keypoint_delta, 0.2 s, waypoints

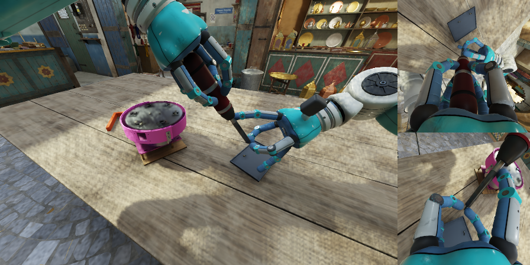R 113 201 222, -85 53 0, 12 18 98, 6, tips 0 -9 111, 75 0 122, 0 10 111, -75 0 122. L 28 84 226, 62 79 0, 33 -25 91, 23, tips 0 19 122, 19 0 122, 0 -18 122, -16 0 122. Base. Head 7 37. Camera 322, 0 60 80, 100 0 0

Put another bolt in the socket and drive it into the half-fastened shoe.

R502500500501501504500499495t500501500i500500500m500499500r500500500 L500499500495504486505497514t501475485i464501474m506533477r531501479 B500500500 E499500
